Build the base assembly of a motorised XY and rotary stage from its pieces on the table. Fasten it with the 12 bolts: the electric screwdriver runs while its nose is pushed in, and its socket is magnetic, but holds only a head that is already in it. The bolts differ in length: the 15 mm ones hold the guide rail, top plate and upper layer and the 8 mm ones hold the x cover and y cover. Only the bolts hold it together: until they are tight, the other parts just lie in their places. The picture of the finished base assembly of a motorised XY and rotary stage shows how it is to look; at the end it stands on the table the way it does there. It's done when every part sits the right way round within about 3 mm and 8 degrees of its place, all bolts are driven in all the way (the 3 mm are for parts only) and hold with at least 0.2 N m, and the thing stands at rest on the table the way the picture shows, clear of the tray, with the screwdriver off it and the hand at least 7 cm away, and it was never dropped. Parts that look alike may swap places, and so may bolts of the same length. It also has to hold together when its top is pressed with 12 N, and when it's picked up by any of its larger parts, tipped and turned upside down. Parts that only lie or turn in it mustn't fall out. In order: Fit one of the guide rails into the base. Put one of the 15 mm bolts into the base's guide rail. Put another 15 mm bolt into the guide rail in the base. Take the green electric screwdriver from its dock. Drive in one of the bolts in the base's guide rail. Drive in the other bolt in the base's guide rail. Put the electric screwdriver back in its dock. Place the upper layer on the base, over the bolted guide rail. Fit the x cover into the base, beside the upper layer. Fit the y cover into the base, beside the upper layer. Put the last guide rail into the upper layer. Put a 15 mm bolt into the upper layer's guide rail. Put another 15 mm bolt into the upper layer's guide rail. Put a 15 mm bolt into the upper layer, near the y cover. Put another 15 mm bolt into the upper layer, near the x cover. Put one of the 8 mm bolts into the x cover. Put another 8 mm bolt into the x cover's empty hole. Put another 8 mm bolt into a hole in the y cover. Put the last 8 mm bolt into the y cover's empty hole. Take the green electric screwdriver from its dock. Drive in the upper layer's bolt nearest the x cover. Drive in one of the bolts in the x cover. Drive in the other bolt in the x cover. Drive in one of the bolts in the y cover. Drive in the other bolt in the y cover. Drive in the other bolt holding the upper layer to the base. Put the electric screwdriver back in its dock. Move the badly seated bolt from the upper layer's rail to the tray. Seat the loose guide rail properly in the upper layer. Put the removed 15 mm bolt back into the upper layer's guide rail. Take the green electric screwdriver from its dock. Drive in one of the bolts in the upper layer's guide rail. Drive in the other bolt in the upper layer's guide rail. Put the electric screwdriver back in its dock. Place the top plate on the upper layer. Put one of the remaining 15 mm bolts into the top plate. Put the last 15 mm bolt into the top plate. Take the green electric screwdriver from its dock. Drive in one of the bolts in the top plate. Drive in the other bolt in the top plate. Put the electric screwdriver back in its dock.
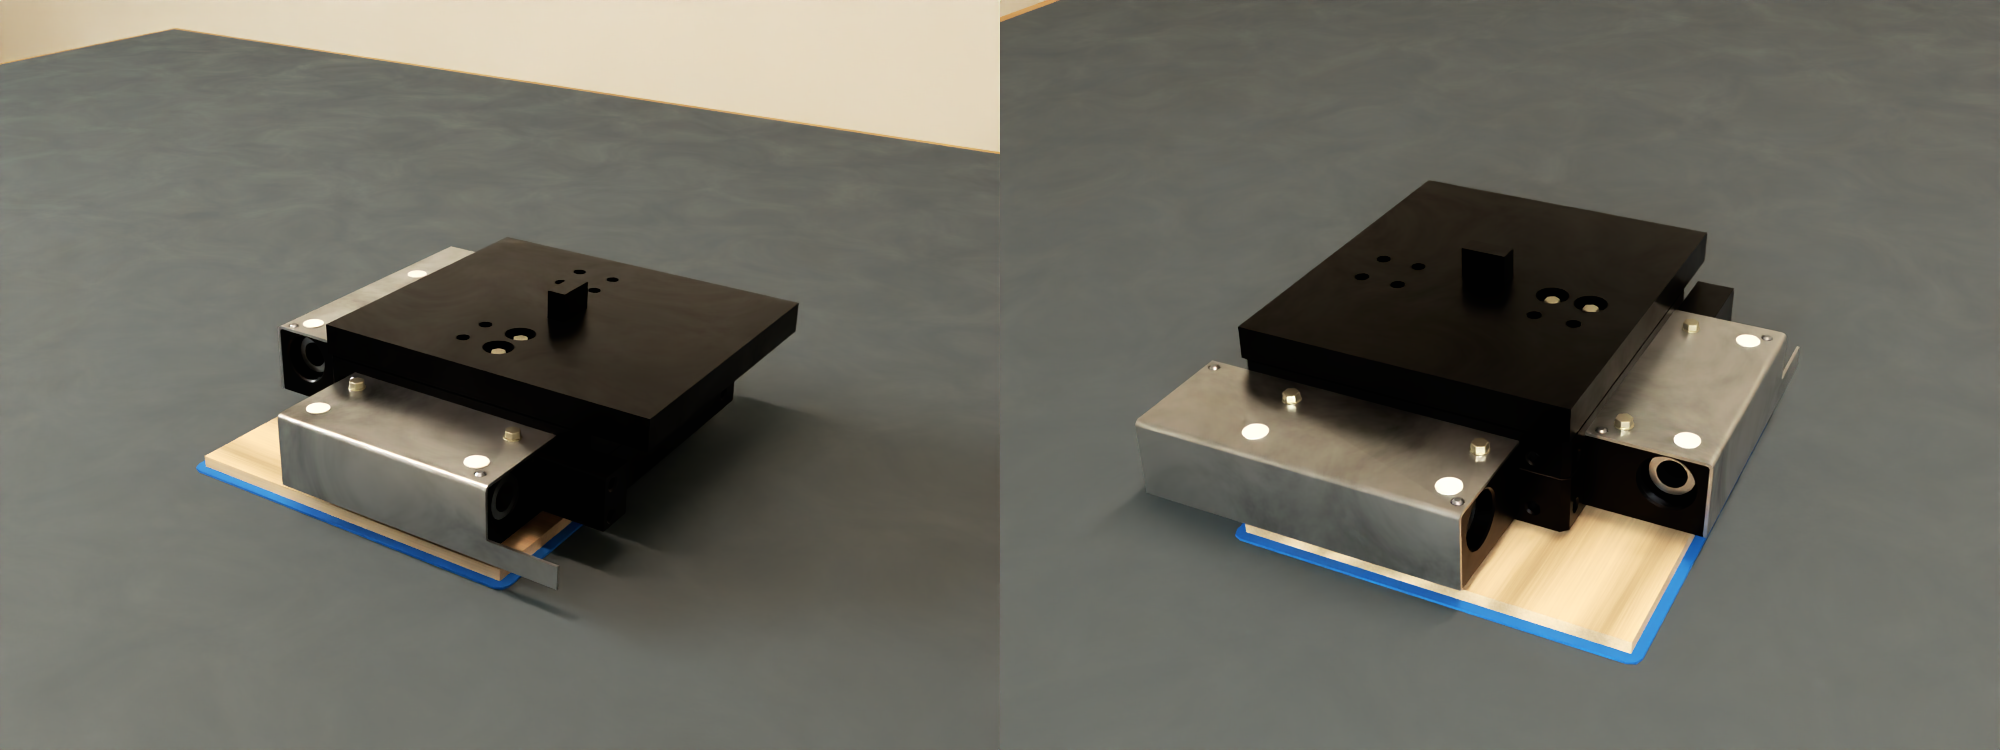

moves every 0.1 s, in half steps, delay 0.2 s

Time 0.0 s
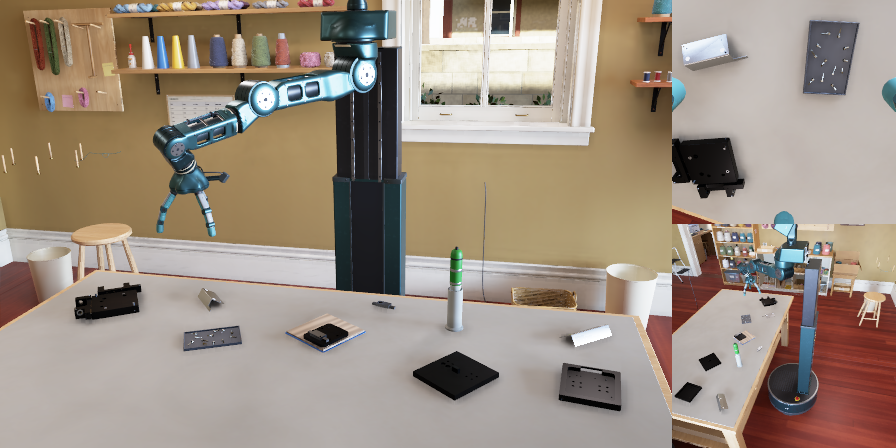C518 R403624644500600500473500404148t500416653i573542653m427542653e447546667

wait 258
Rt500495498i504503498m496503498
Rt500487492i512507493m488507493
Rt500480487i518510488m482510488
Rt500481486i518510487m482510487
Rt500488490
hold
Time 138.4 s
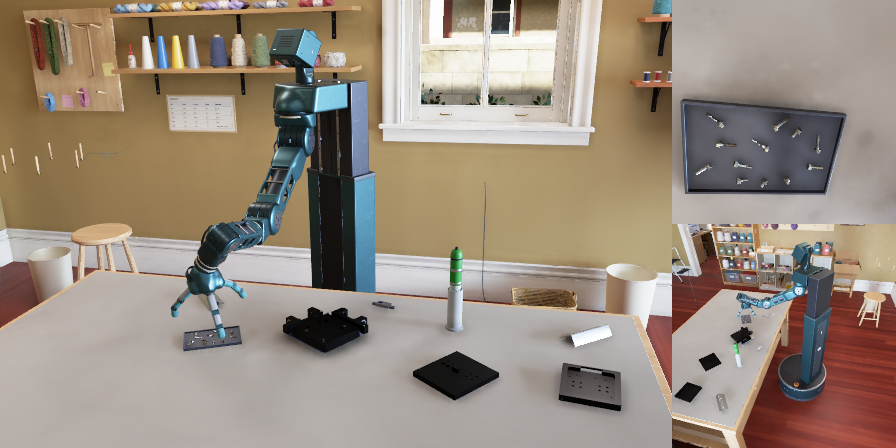C518 R415685631509599512598493482148t500392635i593554638m408553639e445633683

R574494490497484503500t500519510i473484513m527484513
R591492489494480502500t500518509i476486509m524486509
R599490488496478501500t500495499i510506494m490506494
R603490486496476501500t500489497i518510492m482511492
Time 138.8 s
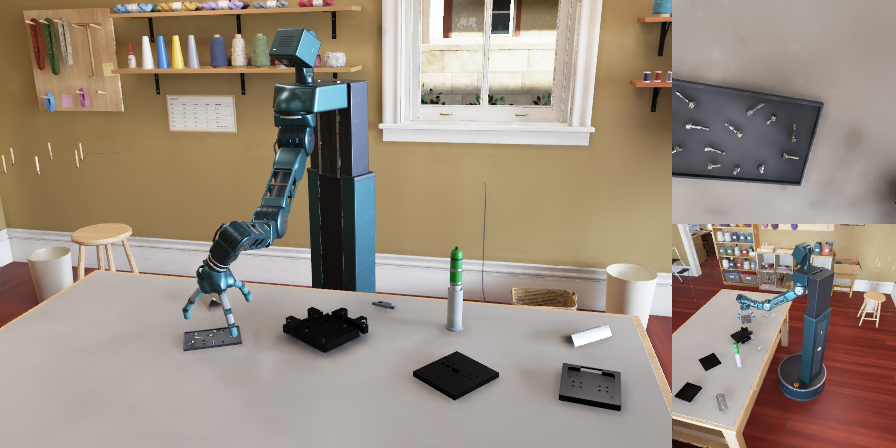C518 R424684629508599510599493490148t500404643i578545648m423545648e451637685

R604490485496476501500t500496501i511507497m488507497
R604490485494476502500i500500501m499500501
R602490485494476502500t500500499i501501499m499501499
R602490485494476500500t500498498i502501498m499501498
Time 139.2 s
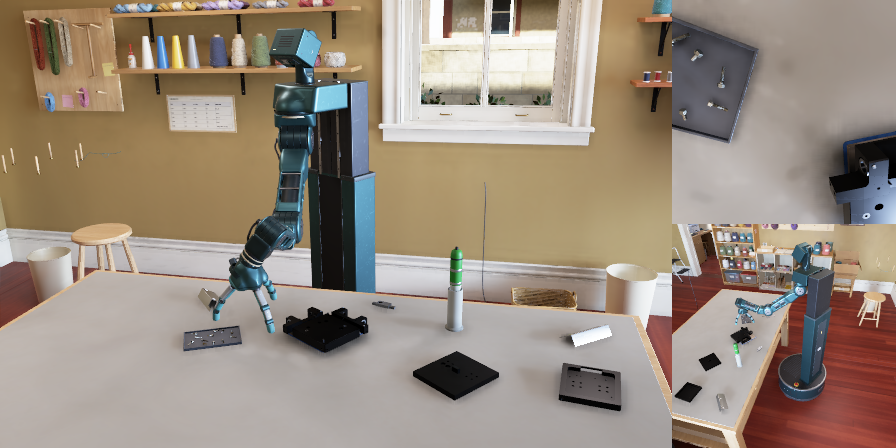C518 R444682626505600508600495506148t500402644i584548645m416549645e463641686

R602490485494476500500
R602488485494476502500t500501501i499500501m501500501
R602488485494478502500
R599492485496478501500i499499501m501500501
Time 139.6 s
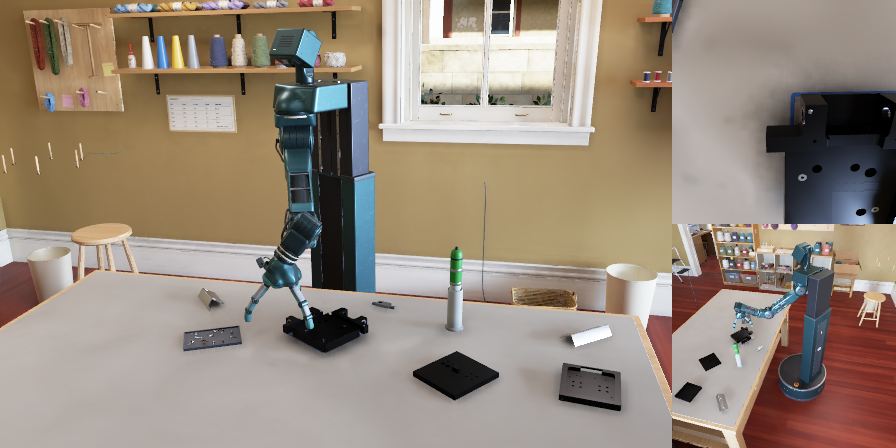C518 R465680623502600504597497523148t500403644i584549644m416548645e474642687

R591498489494480500500t500506503i493496503m507496503
R571508490494484500500t500510505i487493506m513493506
R540522494497490500500t500511505i487492506m514492506
R514526498
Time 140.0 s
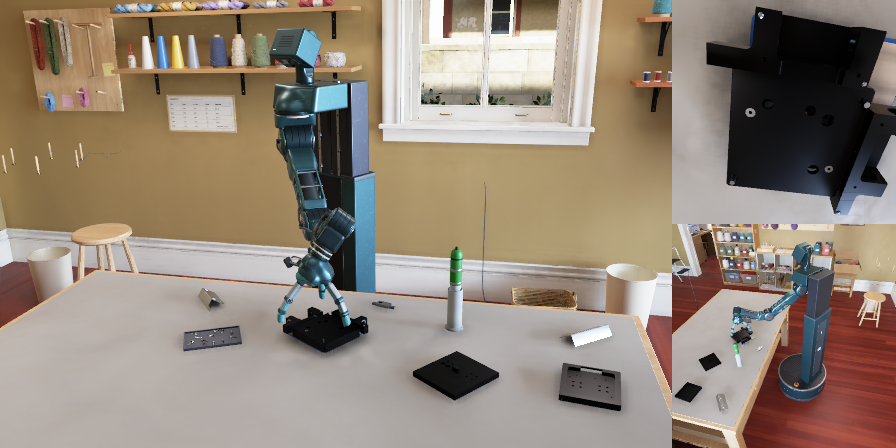C518 R486678620500600501592499538148t500405646i582547646m418547646e485639687

Rt500492497i509505496m491505496
R500504500
Rt500492496
hold
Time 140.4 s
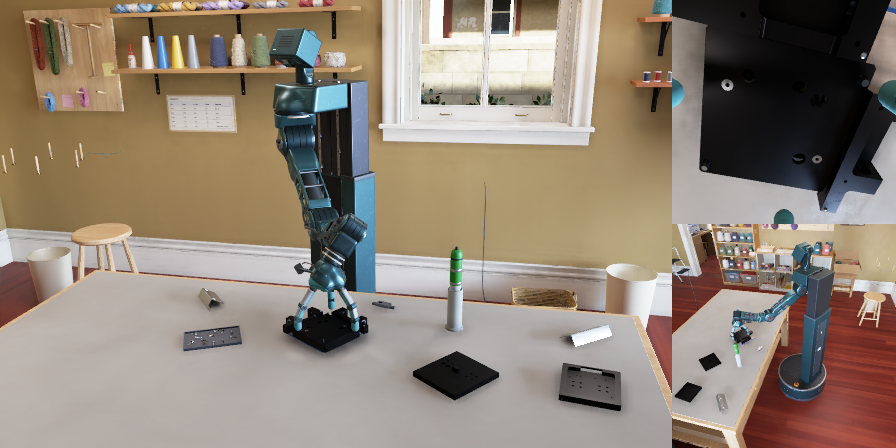C518 R491682619500600500591500542148t500414650i572541651m429541651e487639688

hold
hold
hold
hold
hold
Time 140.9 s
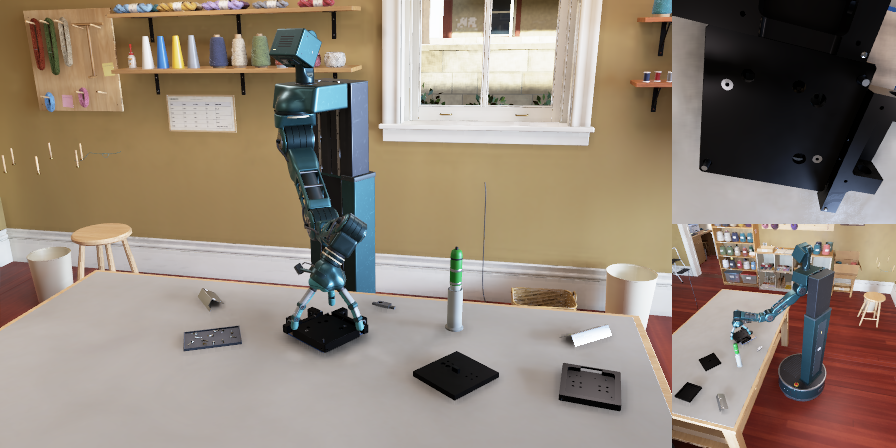C518 R491682619500600500591500542148t500406646i581547647m419547647e487639688

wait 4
R500502500
R500510500
R500520500
R500526500
R500526500
R500524500
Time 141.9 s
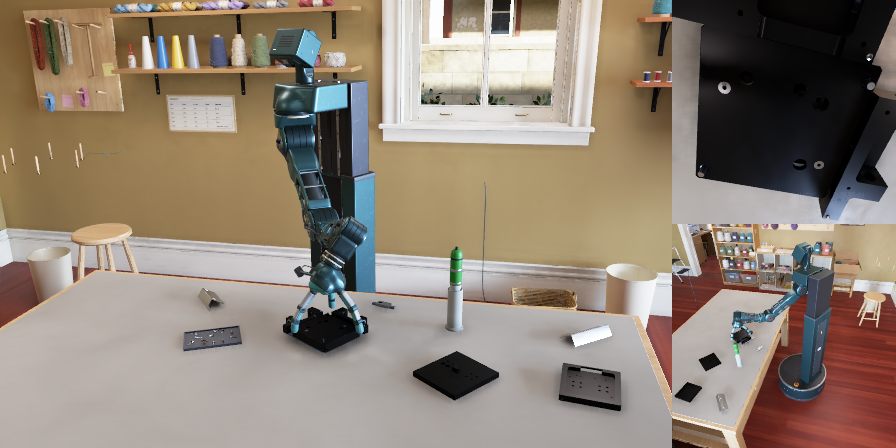C518 R491685619500600500591500542148t500406646i581547646m419547647e487640688

R500520500
R500516500
R500510500
hold
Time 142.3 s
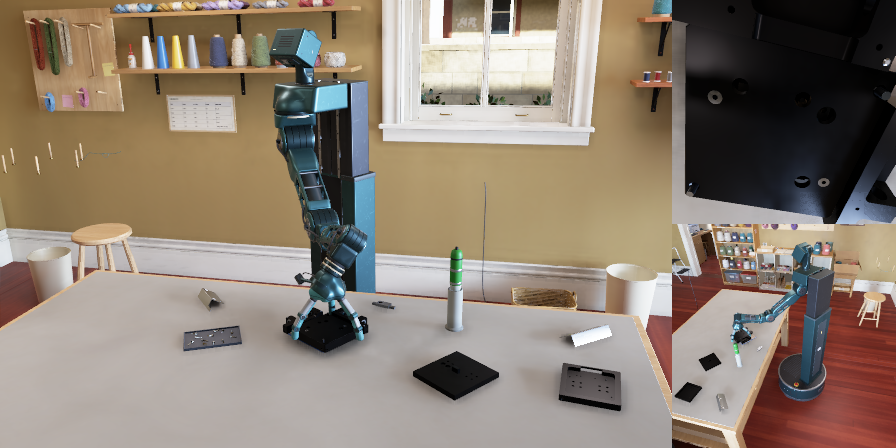C518 R491689619500600500591500542148t500406646i581547646m419547647e487641689

Rt500504503i498499502m503499502
R499502501t500509506i493496505m507496505
Rt500512506i490494506m510494506
Rt500511503i489494504m510494504
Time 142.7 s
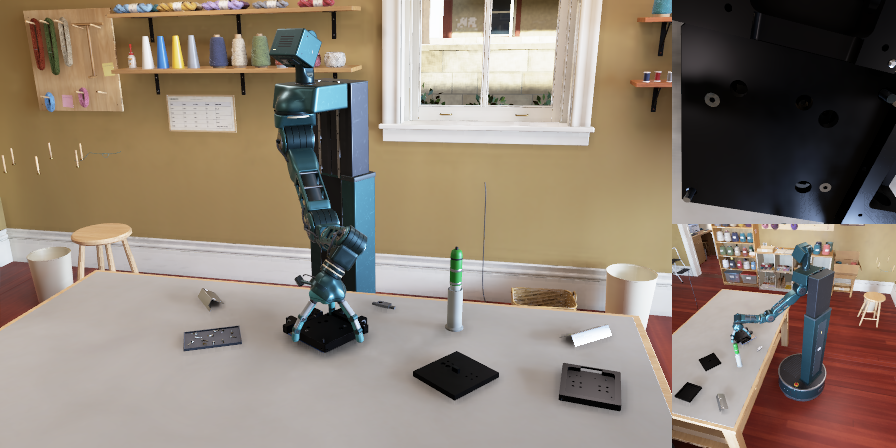C518 R491690619500600500591500542148t500408648i581547647m420546648e487641689

Rt500508501i501501499m510494502
Rm510494501
Rt500498500m510494500
Rt500489497m509495499
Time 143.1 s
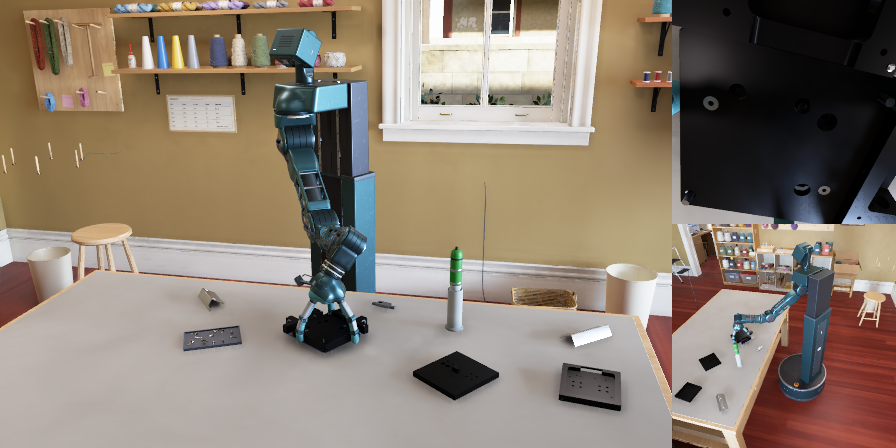C518 R491691619500600500591500542146t500421652i576544650m433539653e487641689

Rm509495500
Rt500503501i499499501m501500500
Rt500520505i484491506m515491502
Rt500531506i468482508m530483499
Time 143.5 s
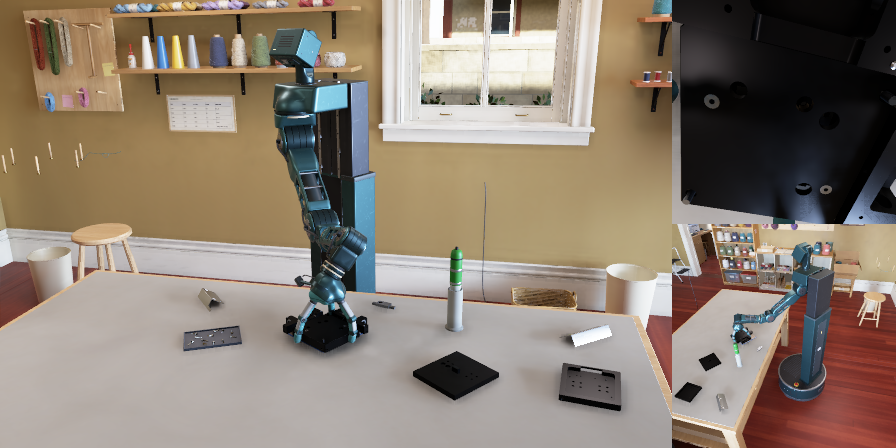C518 R491691619500600500591500542148t500411650i578545649m441534652e487641689

Rt500533503i460477507m539477496
R501496501t500530503m540477495
hold
R501496501i464480506
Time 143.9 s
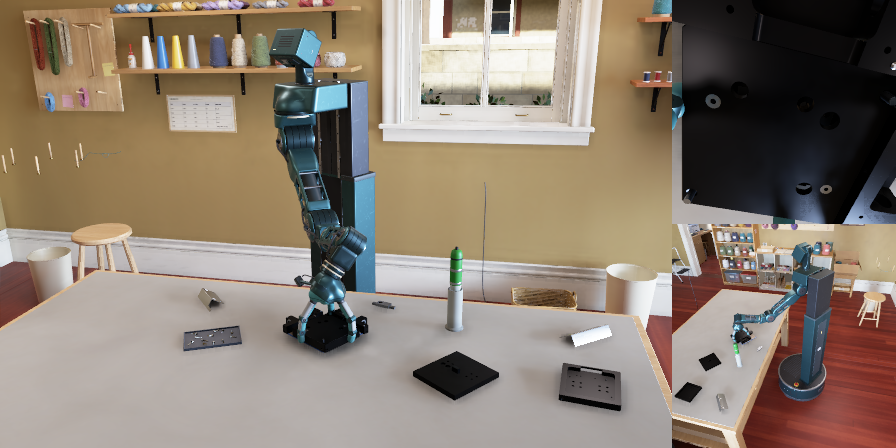C518 R491691619500600500590500543134t500424654i572542651m442533653e487641689

Ri464480506
Ri464480506
Ri464480506
Ri464480506
Ri464480506
Ri464481506
Ri464481506
Ri464481506m539477495
R501492501i464481506m539477495
R501486501i463481506m539477495
Ri464481506m539476495
R501486501t499529502i464482506m539476495
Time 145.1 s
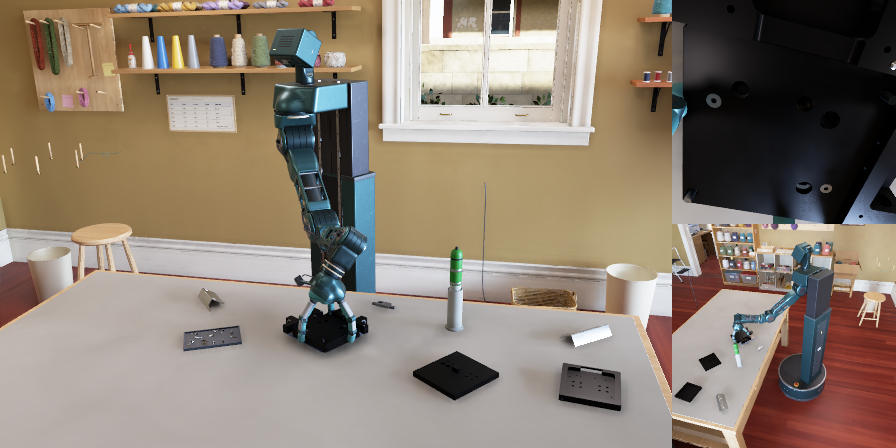C518 R491690619500600500590500543134t500424654i572542651m442533653e487641689

Rt499529502i464482506m539476495
Rt499529502i463482506m539476495
Ri463482506m539476495
Rt499529503i463482506m539476495
Rt499529503i463482506m539476495
Rt499529503i463482506m539476495
Rt499529503i463483506m539476495
Rt499529503i463483506m539476495
Rt499529503i463483506m539476495
R500486500t499529503i463483506m539476495
Rt499529503i463483506m539476495
Rt499529503i463483506m539476495
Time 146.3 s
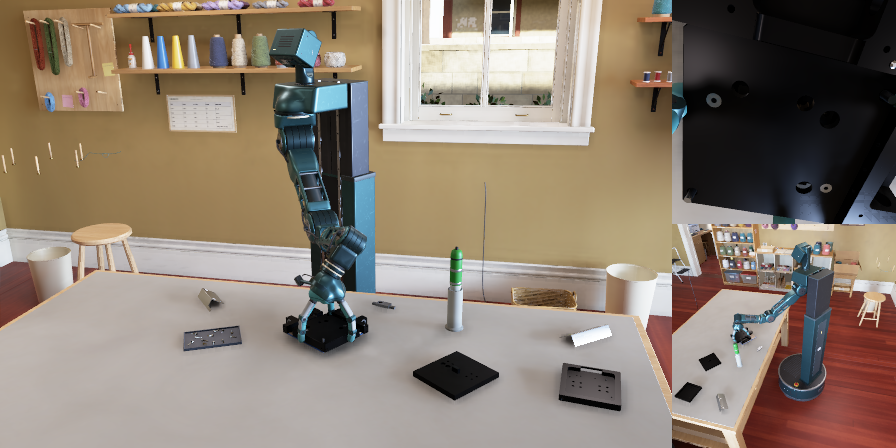C518 R491690619500600500590500543134t500424654i572542651m442533653e487642689

Rt499529503i463483506m539476495
Rt499529503i463483506m539476495
Rt499529503i463484506m539476495
Rt499529503i463484506m539475495
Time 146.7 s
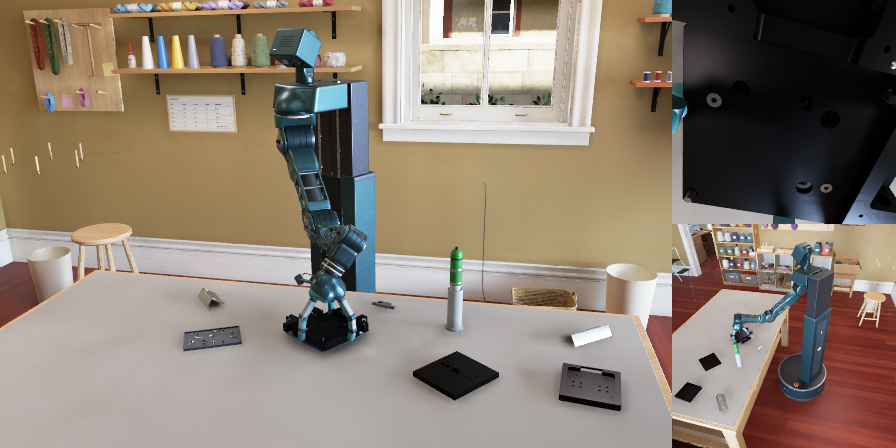C518 R491689619500600499591500542134t500424654i572542651m442533653e487641689

Rt499529503i463484506m539475495
R499492501t499529503i463484506m539475495
R496494501t499529503i463484506m539475495
Rt499529503i463484506m539475495
Rt499529503i463484506m540475495
Rt499528502i463484505m540475494
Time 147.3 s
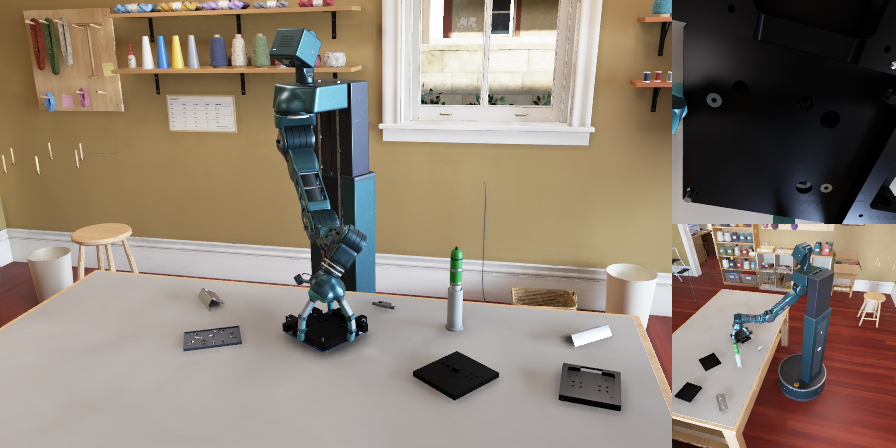C518 R490690619501600499591500542134t500424654i572542651m442533653e487641689

Rt499528502i463485505m540475494
Rt499528502i464485505m540475494
Rt499528503i464485506m540475494
R500496503t499528503i464485506m540475494
R500502503t499528503i464485506m540475494
R499506501t498528503i464485506m540474494
R499510501t498528503i464485506m540474494
R499514501t498528503i464485506m540474494
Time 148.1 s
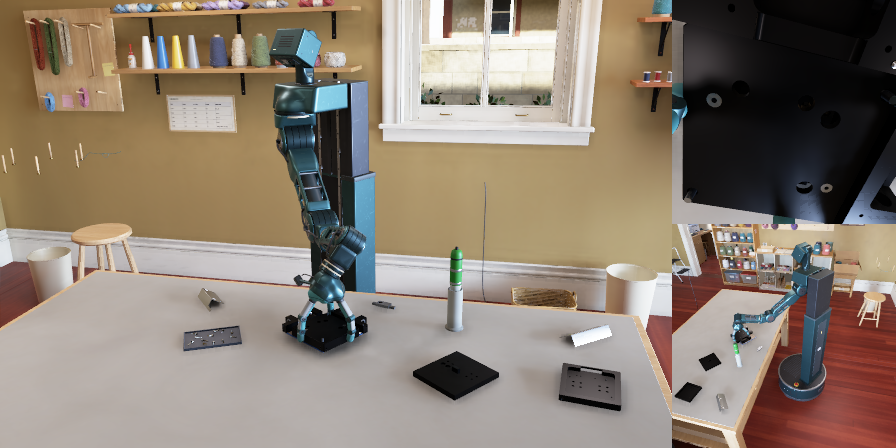C518 R490690619500600499591500542134t500424654i572542651m443533653e486641689

R499516501t498528503i464485506m540474494
R499514501t498528503i464485506m540474494
Rt498528503i464485506m540474494
Rt498528503i464486506m541474494
Rt498528503i464486506m541474494
Rt498528502i463486506m541474493
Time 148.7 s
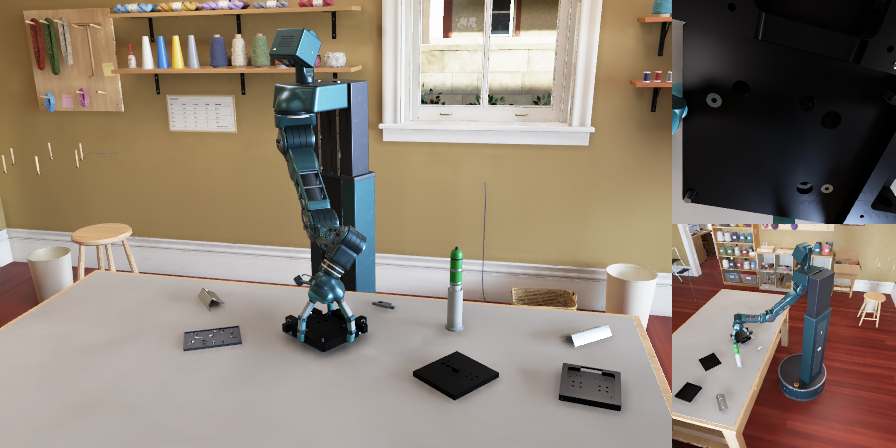C518 R490690619501600499591500542134t500424654i573542651m443533653e487641689

Rt498528502i463486506m541474493
R500516503t498528502i463486506m541474493
R500518503t498527502i463486506m541474493
R500520503t498527503i463486506m541474494
R499520501t498527503i463486506m541475494
R497518503t498527503i463486506m540475494
Rt500531499i457475506m539478491
Rt500530498i456475507
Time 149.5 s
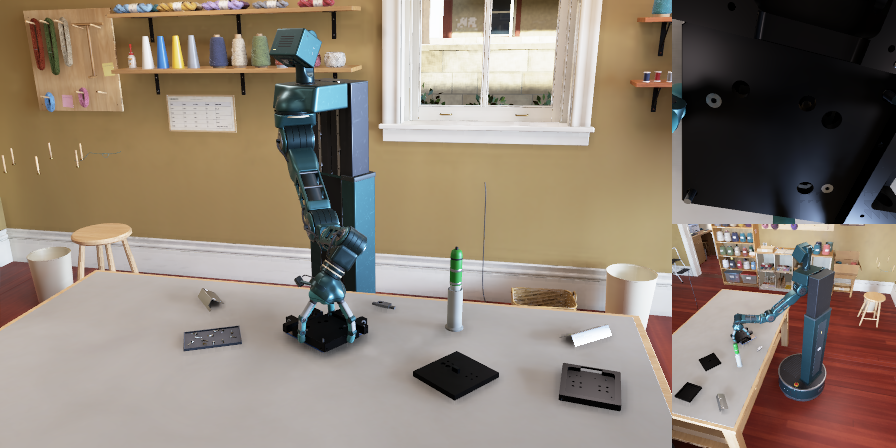C518 R491691618501600498590500543128t500427654i572541651m446531654e487641689

hold
hold
hold
hold
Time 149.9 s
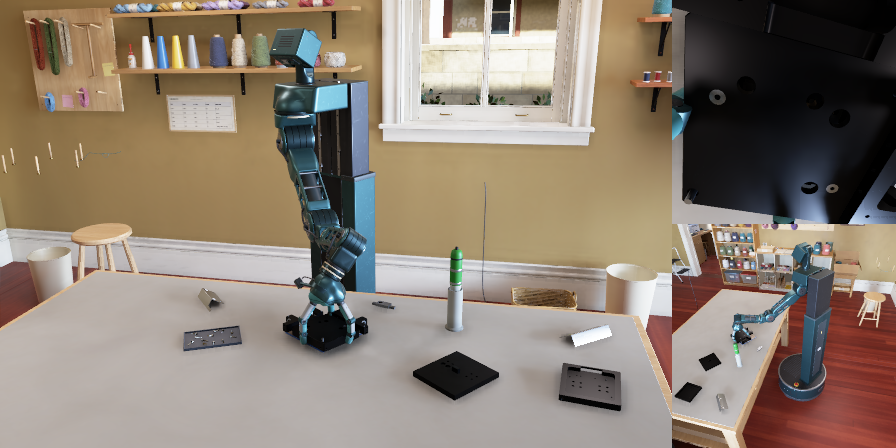C518 R491691618501600498590500543127t500430653i575543650m449529653e487641689

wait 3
Rt500530500
hold
R495506510i455474508
R495502510
hold
hold
Rm536480492
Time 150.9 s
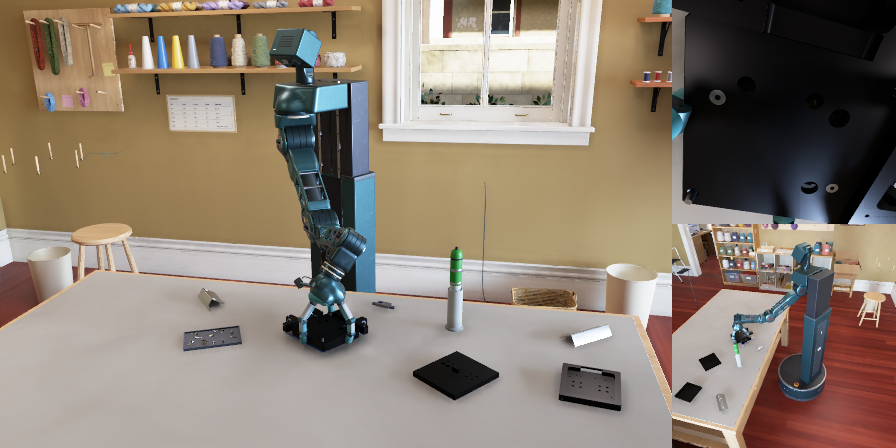C518 R491691618501600499590500543127t500430653i575544650m449529653e487641689

hold
Ri456475508
hold
Rm536480492
R498502510m536480492
Rm536480492
Rm536480492
Rm536480492
R497502508506498500500m536480492
R497500505507496499500m536480492
R495500507506498498500m536480492
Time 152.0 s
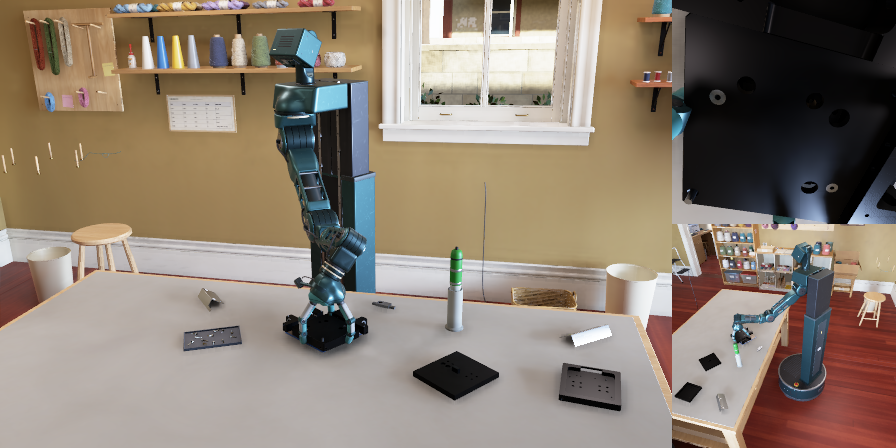C518 R491691618501600499590500543127t500430653i575544650m449529653e487641689

R495500507m536480492
Ri457475508m536480492
Rm536480492
Rm536480492
Rt500531500m536480492
Rm536480492
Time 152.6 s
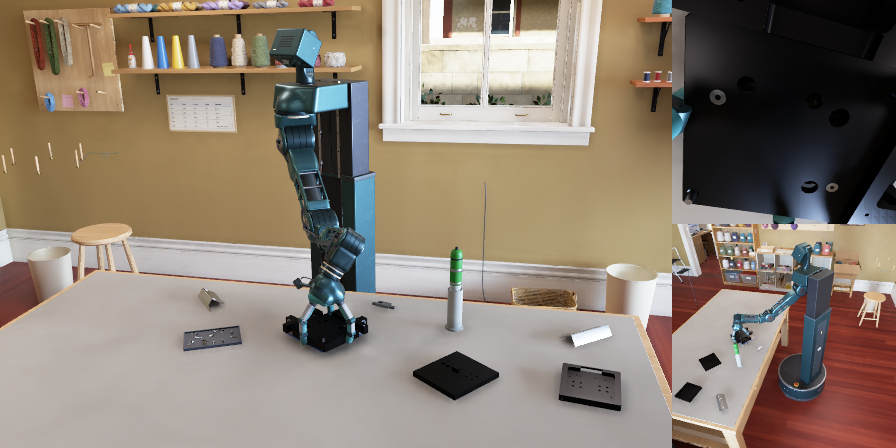C518 R491691618502600500590498544127t500430653i576544650m449529653e486641688

Rm536480492
Rm536480492
Rm536480492
Ri458476508m536480492
Rm536480492
R494498505m536480492
Rm536480492
Rm536481492
Rm536481492
Rm536481492
Rm536481492
Ri458476508m536481492
R494496505m536481492
R493496504m536481492
Ri459477508m536481492
Rm536481492
Rm536481492
Rm536481492
Rm536481492
Rm536481492
R493494504i459477508m536481492
Ri459477508m536481492
R491494502m536481492
Rm536481492
Rm536481492
Rt500531500i460477508m536481492
Rm536481492
Rm536481492
Rm536481492
R491492502m536482492
Ri460478508m537482492
Rt500532500m537482492
Ri460478508m537482492
Ri460478508m537482492
Ri460478508m537482492
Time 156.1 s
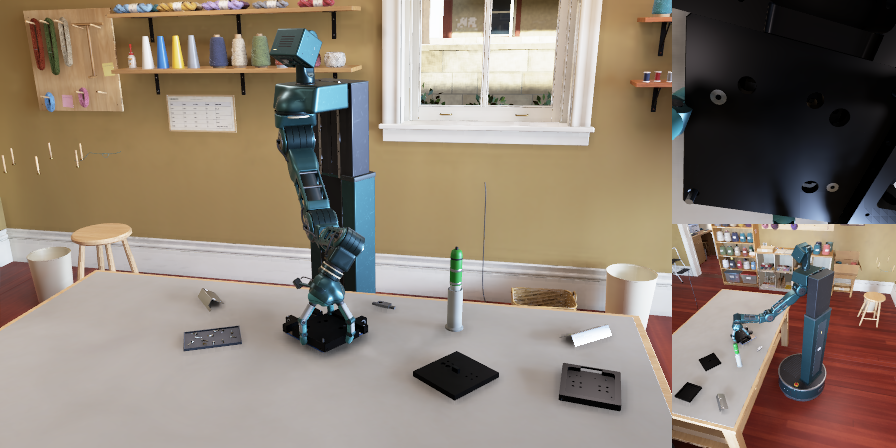C518 R491691617503600501590497544127t500430653i576544650m449529653e486640688

R491494502i460478508m537482492
R491498502i461478508m537482492
R491504502i461478508m537482492
R491510502m537482492
R491514502i461478508m537482492
R491516502i461478508m537482492
Ri460478508m536483492
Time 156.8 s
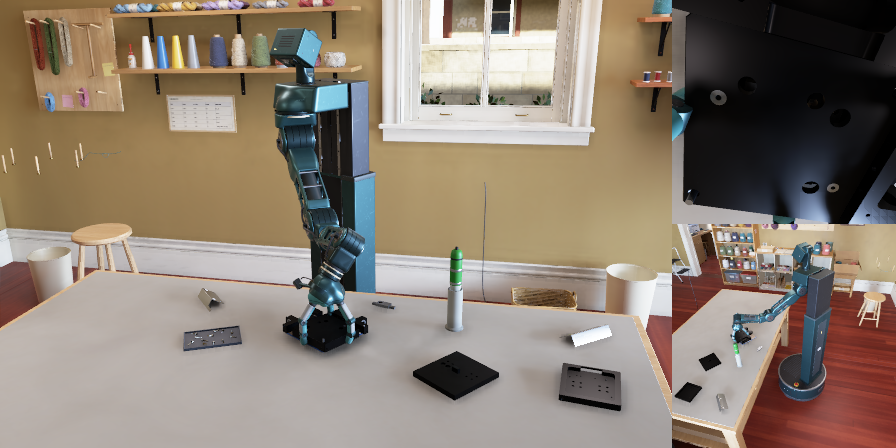C518 R491691617502600500590498544127t500430653i576544650m449529653e486640688

Rt500529499i453473507m536479492
hold
hold
hold
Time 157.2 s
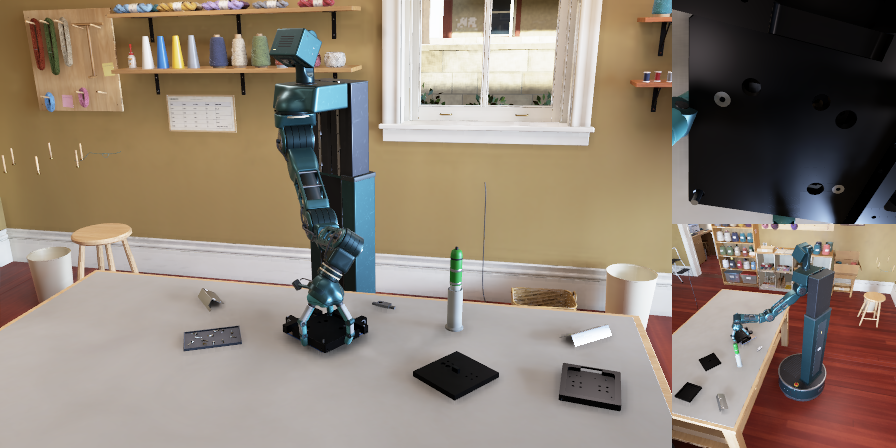C518 R490692617503600499590497544124t500434654i576544649m450529653e486640688

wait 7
R494508508
R494502508
hold
R494502508
hold
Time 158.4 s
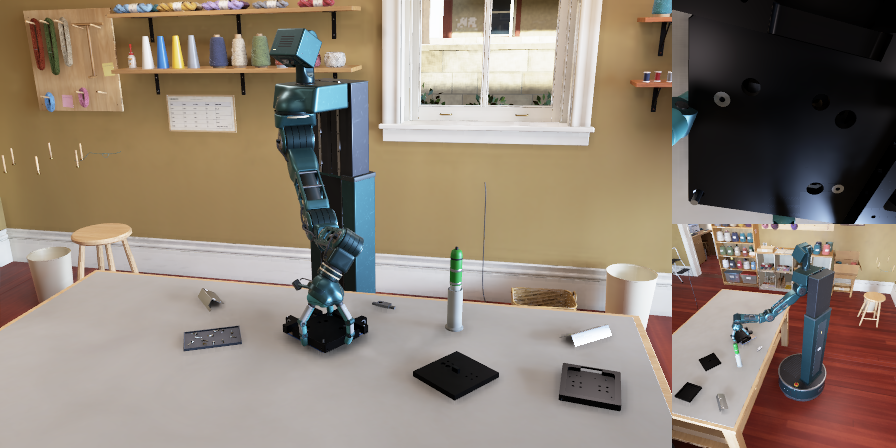C518 R490692617503600500590497544124t500434654i576544649m450529653e486640688

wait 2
Rm535479492
Rm535479492
Rm535479492
Rm535479492
Rm535479492
R494502505m535479492
R493500504m535479492
Rm535479492
R493498501m535478492
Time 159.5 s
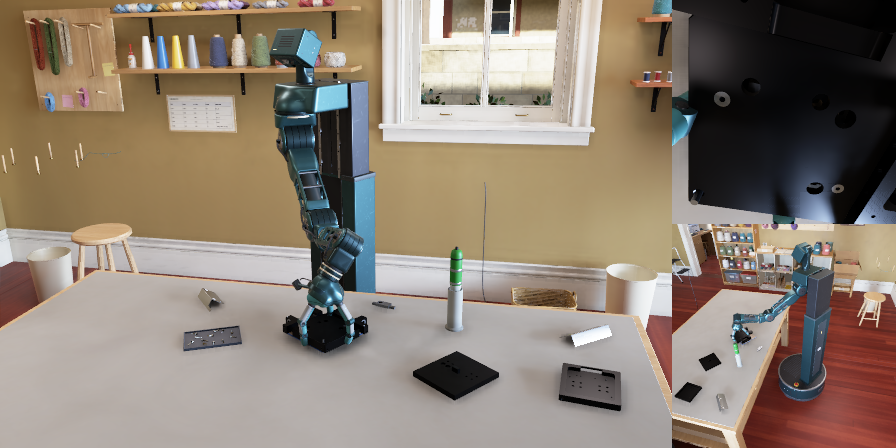C518 R490692617503600500590497544124t500434654i576544649m450529653e486640688

Rm535478492
Rm535478492
Rm535478492
Rm535478492
Rm535478492
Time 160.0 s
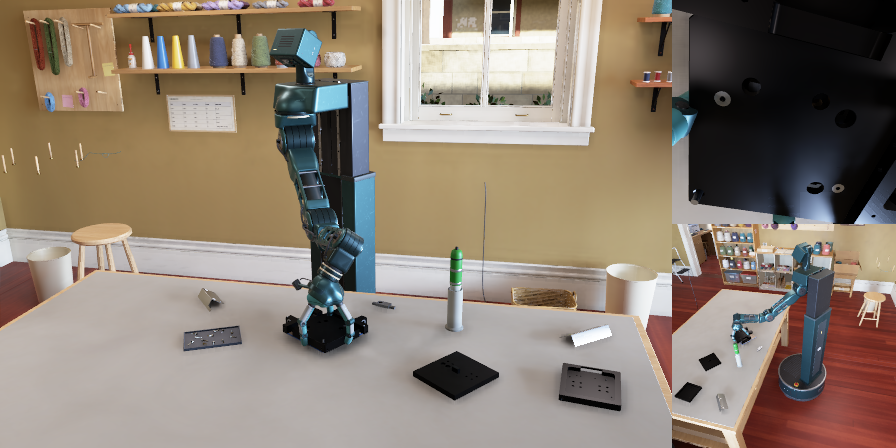C518 R490692617503600500590497543124t500434654i576544649m450529653e486640688

Rm535478492
Rm535478492
Rm535478492
Rm535478492
Rm535478492
Rm535478492
Rm535478492
Rm535478492
R492496499504500502500m535478492
Rm535478492
R493494498503500503500m535478492
Rm535478492
Rm535478491
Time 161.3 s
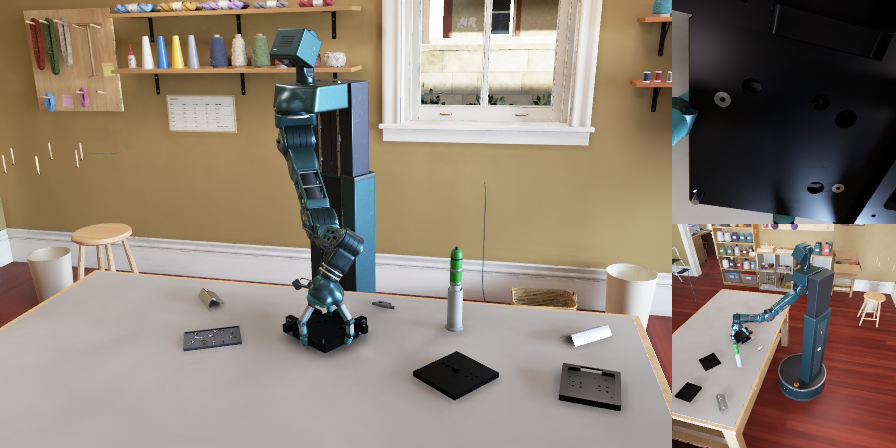C518 R490692617503600501590497544124t500434654i576544649m450529653e486639687

Rm535478491
Rm535478492
Rm535478492
Rm535478492
R493494495m535478491
Rm534478491
Rm534478491
Rm534478491
